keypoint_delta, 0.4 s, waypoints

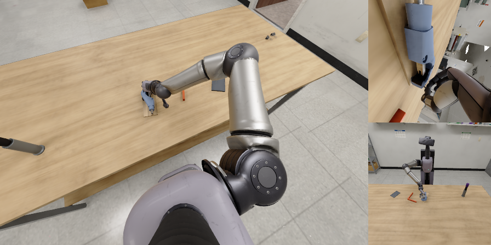R -177 517 475, 3 62 79, -100 0 3, 0, tips 15 33 90, 16 44 91, 6 37 58, -8 35 51. Base. Head -24 64. Camera 562, 0 90 44, 100 0 0

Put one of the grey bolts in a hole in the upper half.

R499514488505470521496470521t500501500i500498499m500501499r500500499 E501500
